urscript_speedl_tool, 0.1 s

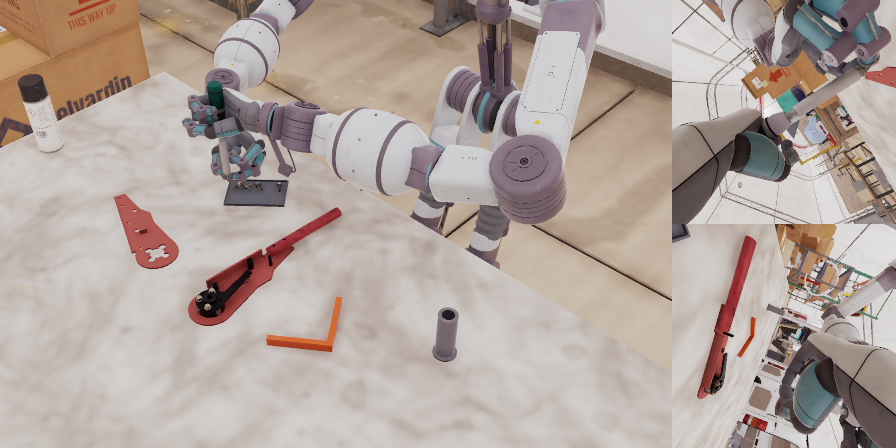R -259 1018 1305, -37 21 -91, 92 -5 -39, 0, tips 26 49 133, 27 68 135, 9 55 79. L -329 850 1280, -96 -3 -28, 28 5 -96, 0, tips 47 -77 128, 30 -52 80, 8 -50 80. Base. Camera 1970, -2 66 75, 100 3 0

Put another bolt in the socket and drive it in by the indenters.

speedl(in_tool([0.000, 0.000, 0.000, 0.00, 0.00, 0.00]), a=5) # right
rq_move(255) # right
set_thumb([0.000, 0.000, 0.000]) # right
set_index([0.000, 0.000, 0.000]) # right
set_middle([0.000, 0.000, 0.000]) # right
speedl(in_tool([0.000, 0.000, 0.000, 0.00, 0.00, 0.00]), a=5) # left
rq_move(255) # left
set_thumb([0.000, 0.000, 0.000]) # left
set_index([0.000, 0.000, 0.000]) # left
set_middle([0.000, 0.000, 0.000]) # left
set_base([0.000, 0.000, 0.00])
